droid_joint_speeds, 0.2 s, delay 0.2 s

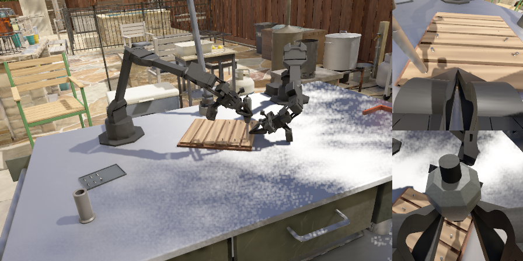R joints 43 26 80 40 43 -61, 431 -6 142, 11 70 -71, 99 -15 1, 31. L joints 35 48 68 57 77 -113, 395 31 36, -49 -65 -57, -80 60 0, 0. Camera 1384 -551 574, -86 29 -41, 35 93 -8

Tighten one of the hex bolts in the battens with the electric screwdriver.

[0.00, 0.00, 0.01, 0.01, 0.00, -0.02, 0.60, 0.00, 0.00, 0.00, 0.00, 0.00, 0.00, 1.00]
